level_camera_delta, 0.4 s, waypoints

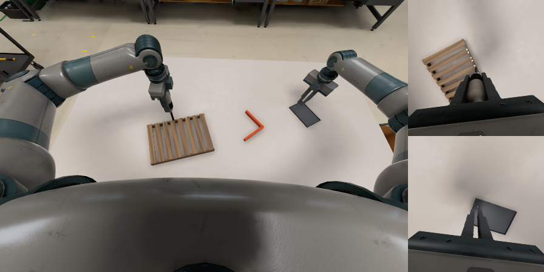R 543 669 517, 0 100 0, 61 0 -79, 10. L -162 551 404, -1 100 1, 5 -1 100, 36. Base. Camera 709, 0 91 42, 100 0 0

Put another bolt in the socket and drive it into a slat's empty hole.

R500500500 L500504499499500500465 B500500500
